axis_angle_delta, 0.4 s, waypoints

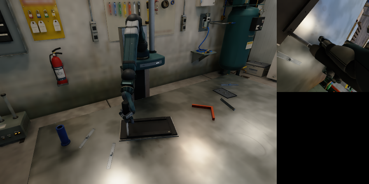R 651 -417 157, 21 -85 -49, 83 42 -37, 0, tips 68 95 78, 21 33 74, 4 34 71. Base. Camera 1212 -543 600, -81 35 -47, 42 91 -5

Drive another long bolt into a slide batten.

position: -0.2 -0.2 1.1; rotation: 0.20 0.05 -0.98 0.1; thumb: -0.3 0.1 0.2; index: 0.0 0.2 -0.9; middle: 0.1 0.3 -1.0
base: 0.0 0.0 0.0
